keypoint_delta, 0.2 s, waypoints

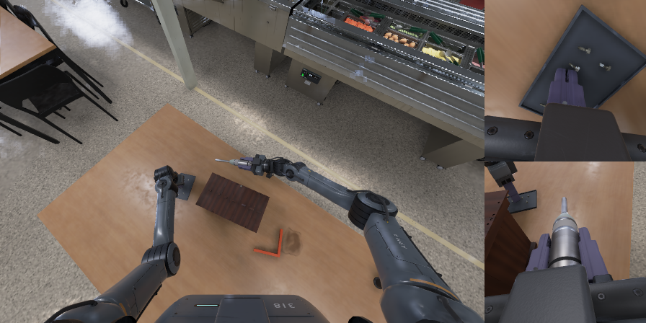R -1 788 309, -89 38 25, 27 1 96, 34. L -359 923 224, 0 100 0, 99 0 17, 2. Base. Head 0 68. Camera 938, 0 93 38, 100 0 0

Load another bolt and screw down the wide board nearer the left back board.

R500500500509499533491498468 L500499500496500499504500501
